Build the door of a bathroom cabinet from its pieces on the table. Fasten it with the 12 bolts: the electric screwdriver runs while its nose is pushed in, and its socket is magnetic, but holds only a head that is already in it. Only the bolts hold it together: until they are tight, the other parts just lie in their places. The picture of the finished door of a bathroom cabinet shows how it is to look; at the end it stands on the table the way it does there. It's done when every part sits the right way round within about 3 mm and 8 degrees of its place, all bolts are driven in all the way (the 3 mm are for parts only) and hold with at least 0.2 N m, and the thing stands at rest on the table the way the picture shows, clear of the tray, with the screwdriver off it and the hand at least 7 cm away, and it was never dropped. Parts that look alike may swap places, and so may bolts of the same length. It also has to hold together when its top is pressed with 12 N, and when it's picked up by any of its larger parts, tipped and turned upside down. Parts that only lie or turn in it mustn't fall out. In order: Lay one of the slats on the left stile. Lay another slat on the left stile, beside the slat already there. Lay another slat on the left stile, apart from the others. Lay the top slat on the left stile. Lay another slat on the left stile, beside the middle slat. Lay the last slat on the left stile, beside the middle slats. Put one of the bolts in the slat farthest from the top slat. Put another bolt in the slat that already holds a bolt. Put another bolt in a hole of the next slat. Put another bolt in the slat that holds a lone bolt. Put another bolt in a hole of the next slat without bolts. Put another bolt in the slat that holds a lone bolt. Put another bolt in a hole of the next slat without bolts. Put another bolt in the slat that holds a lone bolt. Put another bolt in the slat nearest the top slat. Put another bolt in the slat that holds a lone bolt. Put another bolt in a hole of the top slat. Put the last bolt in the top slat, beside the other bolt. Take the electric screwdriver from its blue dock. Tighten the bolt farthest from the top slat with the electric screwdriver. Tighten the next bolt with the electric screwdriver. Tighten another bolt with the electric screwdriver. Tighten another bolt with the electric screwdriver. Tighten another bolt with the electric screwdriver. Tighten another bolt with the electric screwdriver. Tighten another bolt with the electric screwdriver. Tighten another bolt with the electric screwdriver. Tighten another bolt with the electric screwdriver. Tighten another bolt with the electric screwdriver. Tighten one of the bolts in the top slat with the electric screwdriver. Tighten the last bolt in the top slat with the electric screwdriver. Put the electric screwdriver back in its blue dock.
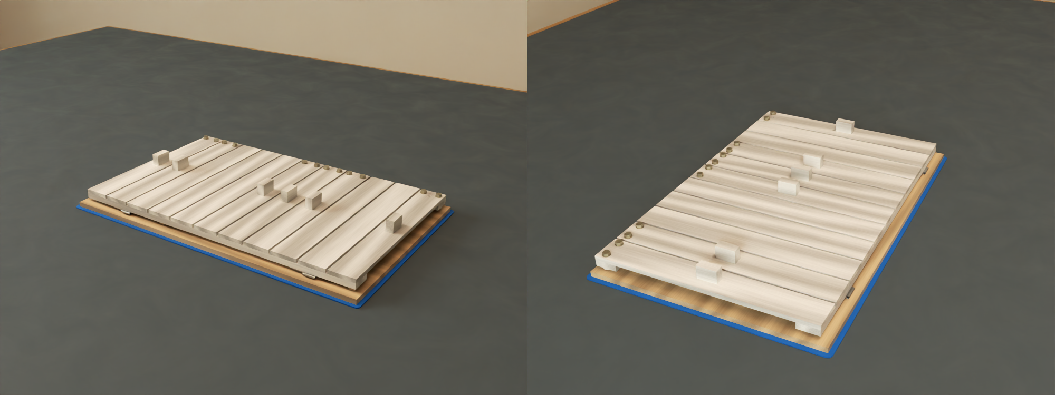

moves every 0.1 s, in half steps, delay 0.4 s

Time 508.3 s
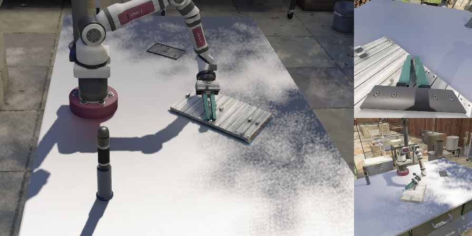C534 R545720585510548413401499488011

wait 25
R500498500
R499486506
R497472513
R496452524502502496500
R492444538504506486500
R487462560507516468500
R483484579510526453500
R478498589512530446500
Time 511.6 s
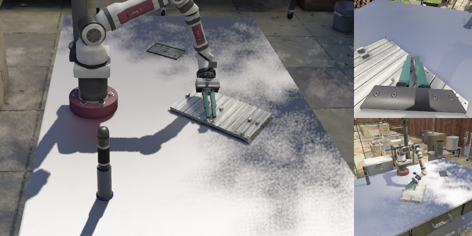C534 R544715586511548413401499488011

R476502590515530446500
R478502589518532446500
R478502589518534446500
R478504586519534448500
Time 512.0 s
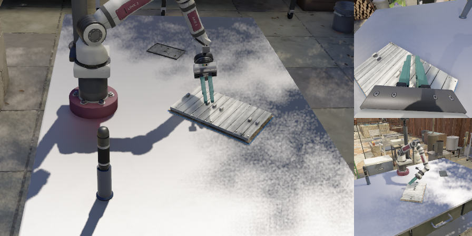C534 R541708600513550414403526501011

R480504582522534448500
R480504582523536450500
R480504582524538451500
R480506582523540452500
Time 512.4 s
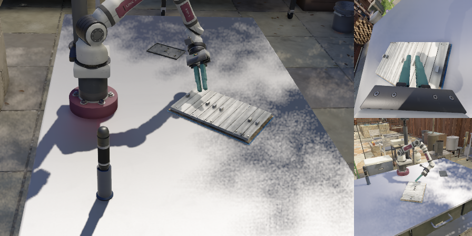C534 R536708619515555417424560526011

R480506582524540454500
R478504583525542455500
R478504583527544457500
R477504582526544460500
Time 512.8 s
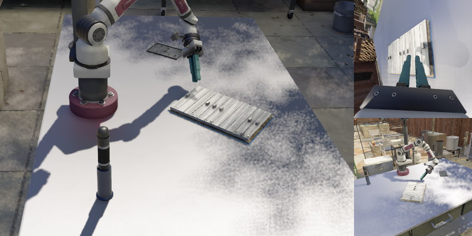C534 R531709639516562423465576555011

R477504582528544461500
R477504582527548464500
R477504582529550466500
R475506583527550467500
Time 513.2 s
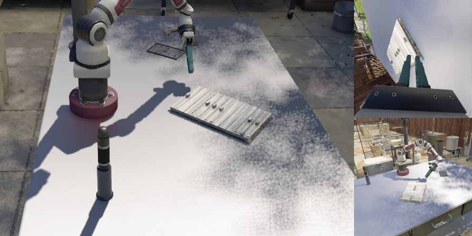C534 R527709654515570430504571571011

R474506581527550470500
R474506581527552473500
R475504583528554474500
R474504584528556477500
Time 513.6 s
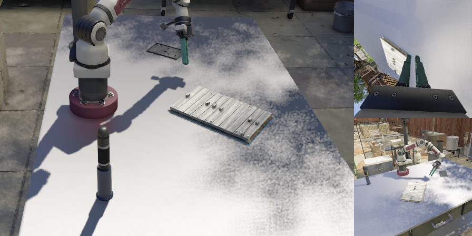C534 R521710673512580441551547572011

R472504586529556478500
R472504586527558480500
R475504586526558484500
R474508584527558488500
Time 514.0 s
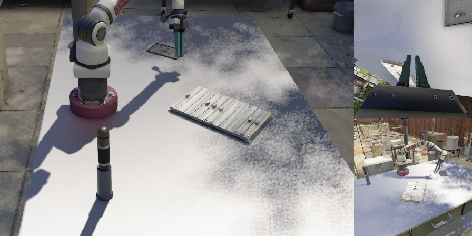C534 R515711688508587451579524556011

R474514581525556489500
R483532564518544493500
R489546543510528497500
R495544522506514501500
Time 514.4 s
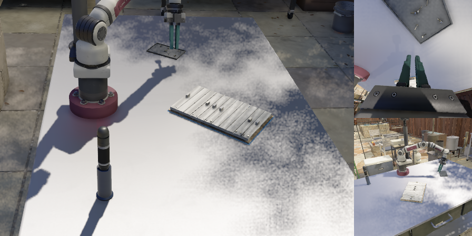C534 R509712706503594465598505521011

R499534508
R503520503
R501508502
hold
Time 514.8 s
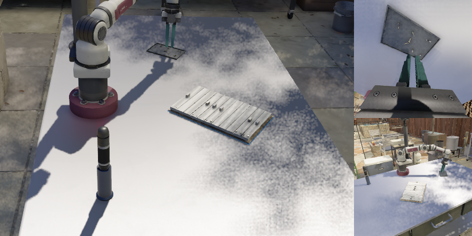C534 R505719718498597474600500493011

hold
hold
hold
hold
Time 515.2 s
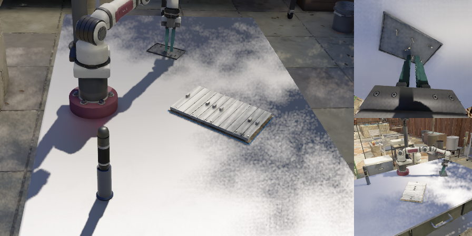C534 R505722718498597475600501493011

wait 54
R500504500
R500508500500498500500
R500512500
R500510500
R500508500
R500506500
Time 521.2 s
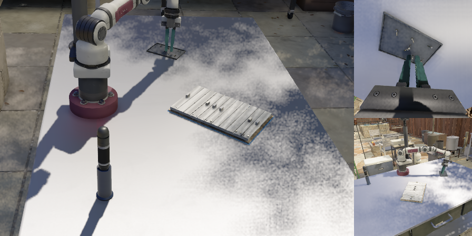C534 R505723718498597475600501493011

R500506500
hold
hold
hold
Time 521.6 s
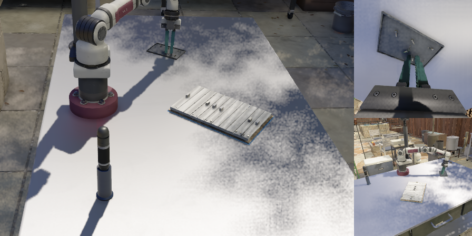C534 R505725718498597475600501493011

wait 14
R500502500500500500489
hold
hold
hold
hold
hold
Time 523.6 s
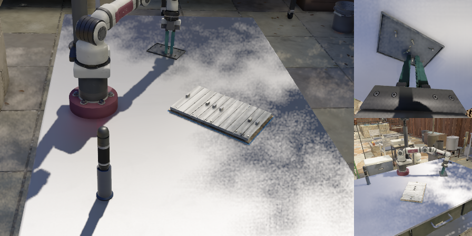C534 R505725718498597475600500493006

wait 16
R500494500
R500480500
R501460492499494498500
R505444478497484500500
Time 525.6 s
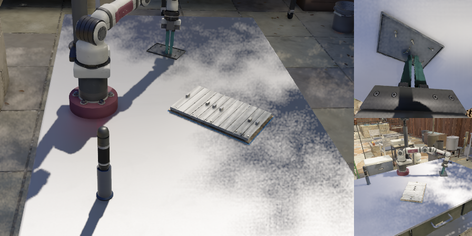C534 R505725718498597475600500493006

R514450454490470503500
R522468430480454507500
R526484416473444512500
R528492412472442513500
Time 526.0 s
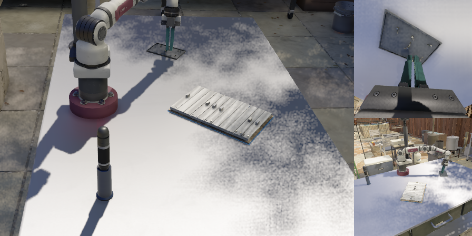C534 R506717716500597475600500499006

R528494412472442516500
R526494413471444519500
R526494413471444522500
R525494411471444524500
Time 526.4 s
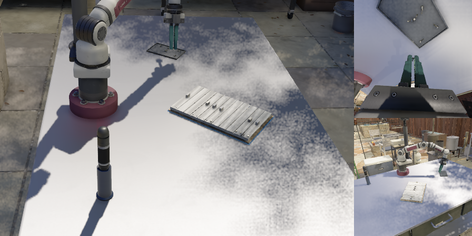C534 R511713700505592461593510535006

R525492414469446526500
R525494414469448528500
R525494414469450531500
R525494414470452533500
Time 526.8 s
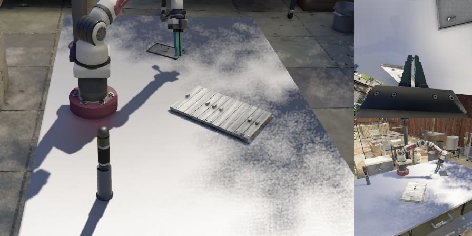C534 R517711682510584447569532565006

R525492414470452536500
R525492414470454538500
R523494415471456540500
R522494417472458541500
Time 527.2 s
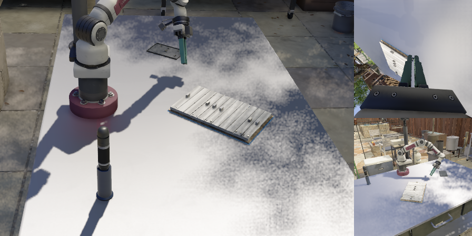C534 R523710664514575435532558575006

R520494418472458544500
R519494417473460546500
R520494415473462546500
R519494417473464549500
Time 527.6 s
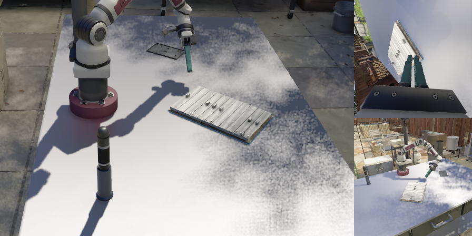C534 R529708644516564425483577562006

R519494417474466550500
R519496417475466552500
R518496415477468553500
R516494413478470555500
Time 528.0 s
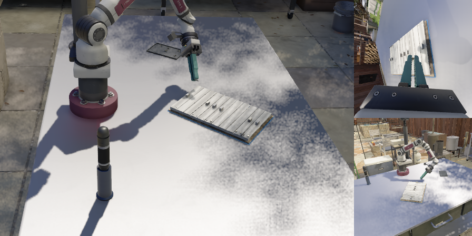C534 R532707629517557419447574541006

R518492412479472556500
R519494411482472557500
R518500412484474555500
R519508414485474554500
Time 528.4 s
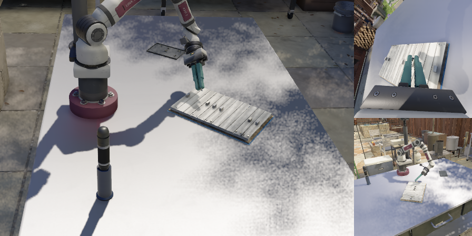C534 R536707611515549414415551515006

R515522433488480541500
R508540460492488525500
R505546481496494514500
R502538493
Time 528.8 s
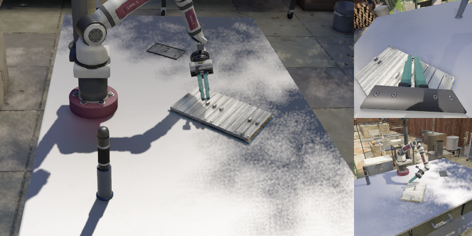C534 R540707592512545411401513493006

R500524500
hold
R500502500502500499500
hold
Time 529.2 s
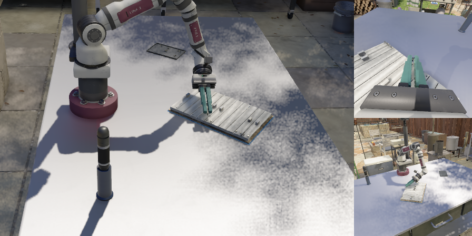C534 R541715586511542410401500488006

hold
hold
hold
hold
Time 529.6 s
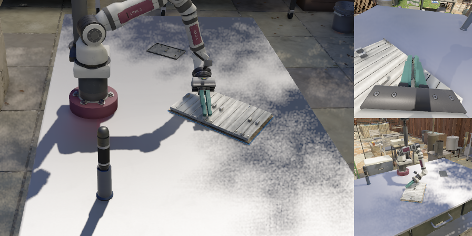C534 R541716587511543411401500488006

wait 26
R500502500
R500506500
R500508500
R500508500
R500506500
R500504500
R500504500
hold
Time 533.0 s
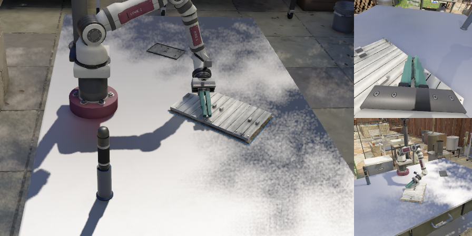C534 R541718587511543410401500488006

hold
hold
hold
hold
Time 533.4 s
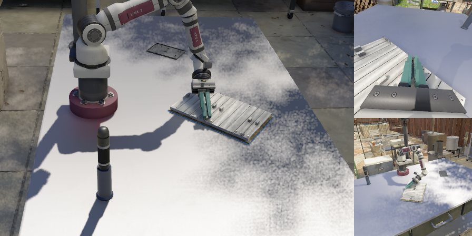C534 R541719586511543410401500488006

hold
hold
hold
hold
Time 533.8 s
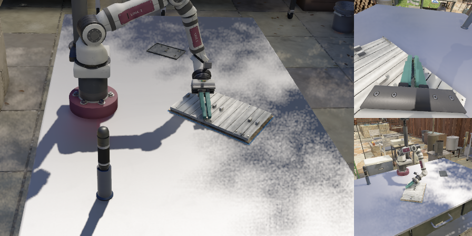C534 R541719587511543411401500488006

R500502500
R500504500
hold
R500502500
R500502500
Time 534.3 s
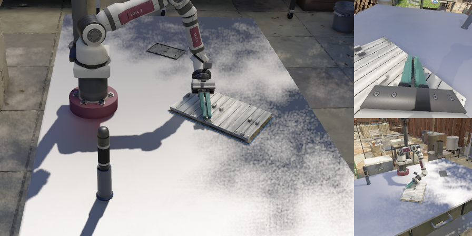C534 R541719587511543410401500488006

R500502500
hold
hold
hold
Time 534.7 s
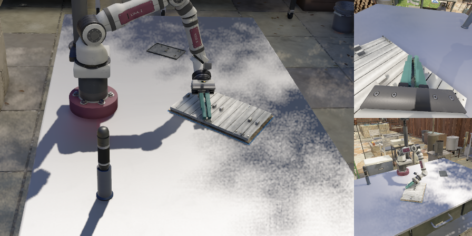C534 R541719586511543410401500488006

hold
hold
hold
R500500500500500500514
R500500500500500500505
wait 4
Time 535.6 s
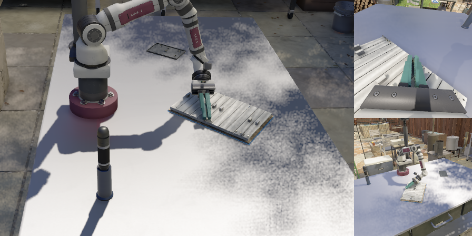C534 R541720587511543411401500488011

hold
hold
hold
hold
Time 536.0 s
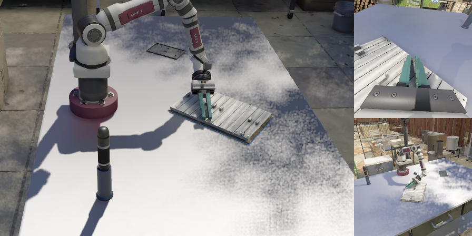C534 R541720587511543411401500488011

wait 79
R500494503
R501482507
R498466517500498503500
R494448531501496507500
R490450550504490515500
R484472578509482526500
R480492598511476535500
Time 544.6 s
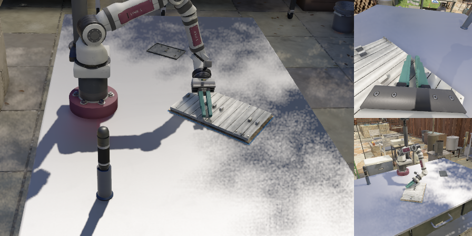C534 R541716588512543411401500487011

R476500606514472538500
R475504607516470538500
R475506607518470537500
R474506610519468536500
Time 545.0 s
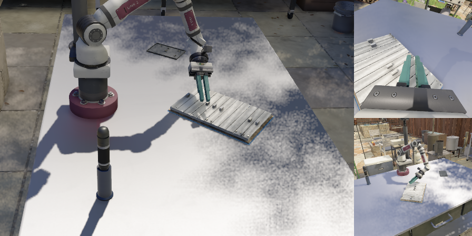C534 R537709607515552416406481472011

R474506610519468536500
R472506610521466535500
R472506610523466533500
R472506610523464530500
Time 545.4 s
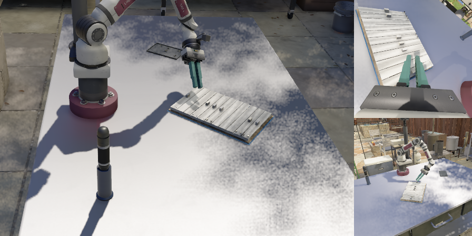C534 R532710627517564425420465451011

R472506610523462530500
R469506609524462529500
R467504611526462528500
R467502611525462526500
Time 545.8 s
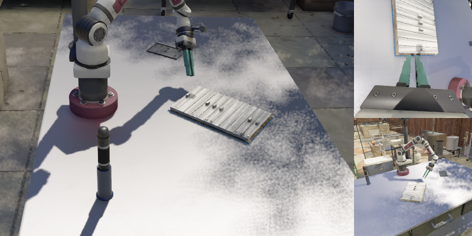C534 R525711653518579442449457426011

R467504611523460525500
R466504612525458524500
R464504610526458522500
R464504610528458521500
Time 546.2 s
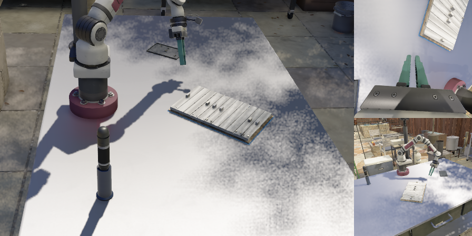C534 R518711673515589458477462411011

R464504610528456518500
R462504610528456515500
R462504610530456514500
R467514595526462512500
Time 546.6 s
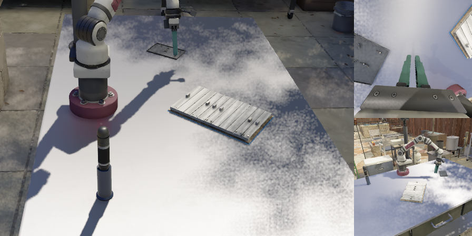C534 R510712696510597477511476403011

R477534569516472510500
R485546541509484508500
R493544519504494505500
R499530506501498502500
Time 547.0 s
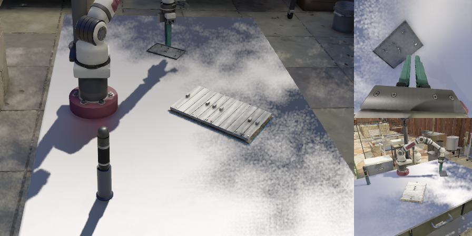C534 R502714718503600497541496409011

R501514502
R501504502
hold
hold
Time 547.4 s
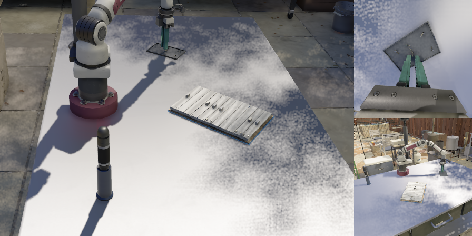C534 R500722723499600500548500412011

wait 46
R500504500498502501500
R500510500
R500514500
R500514500
R500510500
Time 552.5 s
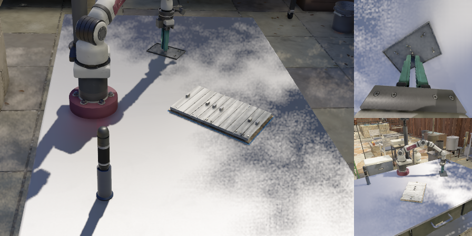C534 R500723723499600500548500412011

R500506500
hold
hold
hold
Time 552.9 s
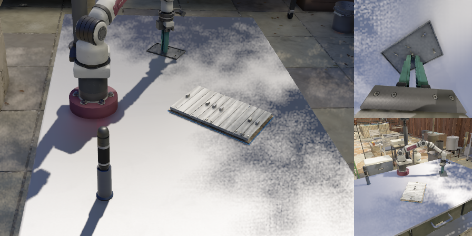C534 R500725723499600499548500412011

hold
hold
hold
hold
R500502500500500500489
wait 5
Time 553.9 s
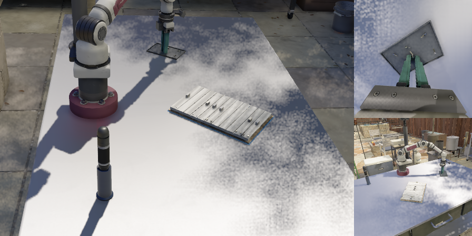C534 R500725724499600500548500412010

hold
hold
hold
hold
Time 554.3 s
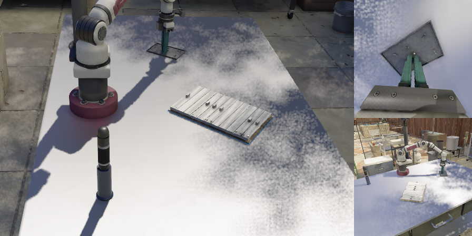C534 R500725724499600500548500412006

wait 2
R499492498
R499482498498502501500
R497478503500510500500
R494484505500518500500
R490492506500526500500
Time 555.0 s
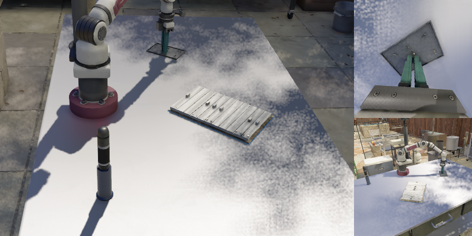C534 R500725723499600500548500412006

R488498505500534500500
R487500506500538500500
R488498507500538500500
R488500507500534500500
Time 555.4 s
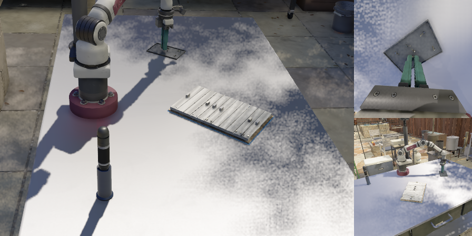C534 R499722724499600500536500407006

R490502506500530500500
R493508504500522500500
R497514503501512502500
R498518501501506502500
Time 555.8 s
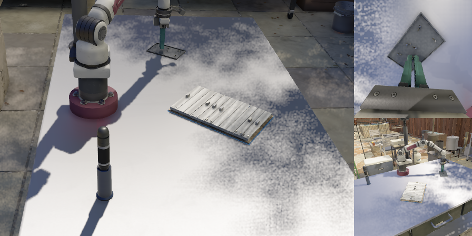C534 R497721726499600500512500401006

R498516501
R500512500
R500504500
hold
